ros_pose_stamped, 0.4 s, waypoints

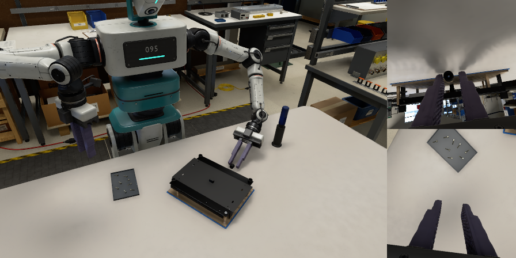R 378 -302 260, 0 0 -100, 89 46 0, 34. L 407 253 20, 44 -77 -47, 87 50 0, 26. Base. Camera 1088 -300 782, -73 38 -57, 44 90 2
right_pose: {position: {x: 0.3780, y: -0.3018, z: 0.2604}, orientation: {x: 0.522, y: 0.853, z: -0.002, w: 0.001}}
right_gripper: {position: 0.0345}
left_pose: {position: {x: 0.4071, y: 0.2528, z: 0.0199}, orientation: {x: 0.428, y: 0.742, z: -0.260, w: 0.446}}
left_gripper: {position: 0.0259}
base: {forward: 0.0000, left: 0.0000, turn_left: 0.000}

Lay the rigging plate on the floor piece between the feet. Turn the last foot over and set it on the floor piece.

right_pose: {position: {x: 0.3780, y: -0.3016, z: 0.2603}, orientation: {x: 0.519, y: 0.855, z: -0.004, w: 0.001}}
left_pose: {position: {x: 0.4062, y: 0.2528, z: 0.0162}, orientation: {x: 0.423, y: 0.729, z: -0.267, w: 0.467}}
base: {forward: -0.0001, left: -0.0001, turn_left: 0.000}
